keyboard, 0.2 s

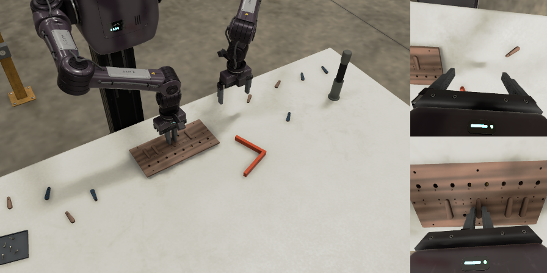R -125 1121 1017, 0 100 -2, -81 -1 -58, 14. L 111 1042 1173, -1 100 0, 86 1 51, 110. Base. Camera 1148, 0 74 68, 100 0 0

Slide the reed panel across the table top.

R> d3 w26 e3 x14
